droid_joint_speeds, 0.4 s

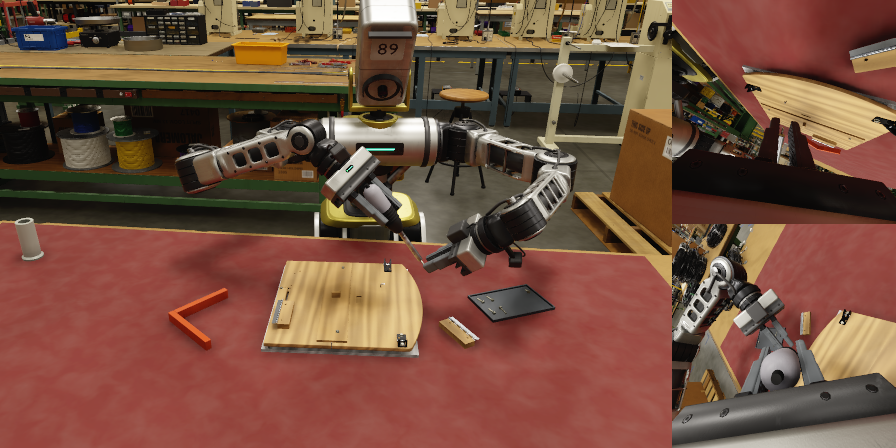R joints 89 42 -66 109 -86 58 -142, 471 -18 219, 34 73 -59, 60 -65 -46, 33. L joints 92 30 -91 65 -39 91 -70, 472 74 110, -45 -62 -65, 89 -38 -26, 14. Torso joints 237. Base. Camera 1408 -137 628, -91 2 -42, 2 100 0

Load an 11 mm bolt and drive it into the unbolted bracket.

[0.14, -0.02, -0.10, 0.05, 0.02, 0.07, 0.01, 0.79, 0.11, 0.01, -0.12, -0.15, 0.09, 0.12, -0.08, 0.91, -0.006, 0.000, 0.000, 0.000]
